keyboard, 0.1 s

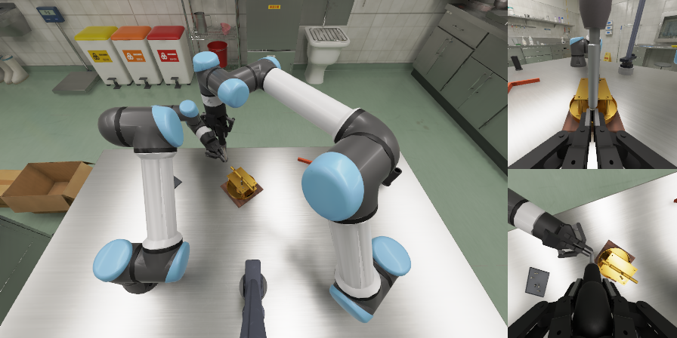R -137 559 604, 2 100 2, 96 -1 -29, 35. L -149 748 626, 63 21 -75, -77 0 -64, 3. Camera 856, 0 80 60, 100 0 0

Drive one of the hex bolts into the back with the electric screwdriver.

R> d1 r1 x10 L> x3
